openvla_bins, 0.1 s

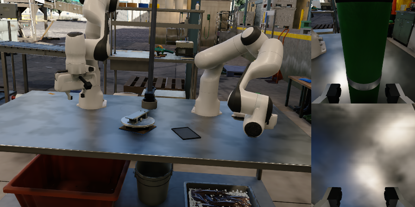R -364 -35 1413, -4 96 27, -70 16 -70, 54. L 490 49 1511, 33 -21 92, 94 12 -31, 56. Camera 1309, 4 -96 -27

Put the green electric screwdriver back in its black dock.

128 128 128 128 128 128 171 128 128 128 128 128 128 178
